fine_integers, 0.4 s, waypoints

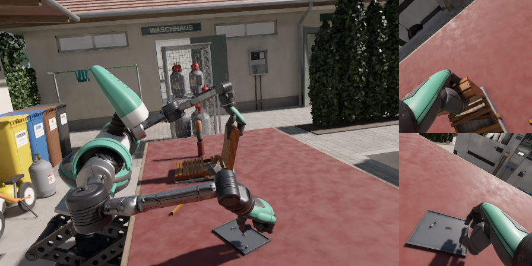R 556 -497 42, -8 30 -95, 97 25 0, 0, tips 18 36 107, 18 58 108, 6 44 74, -10 40 66, -22 40 59. L 636 -5 177, -42 -9 -90, -91 5 42, 0, tips 8 -35 123, 20 -50 122, 4 -50 121, -12 -52 120, -27 -67 108. Base. Camera 359 -1144 481, 12 97 -22, 99 -14 -9
55586,-49651,4219,-17643,-22733,-2820,24,1788,3560,10654,1835,5814,10757,610,4353,7415,-1002,4006,6627,-2169,3951,5920,63629,-483,17718,19159,-19641,-3302,0,839,-3519,12252,2038,-5043,12244,421,-4964,12085,-1217,-5240,11967,-2725,-6706,10815,0,0,0

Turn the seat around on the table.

55555,-49649,4253,-17646,-22744,-2822,0,1788,3567,10653,1807,5804,10835,591,4397,7379,-1005,4016,6562,-2159,3946,5919,62528,-432,17739,19159,-19636,-3303,55,1552,-7039,10546,1972,-4099,11809,548,-3511,11132,-1207,-5143,11942,-2726,-6663,10812,10,-3,1
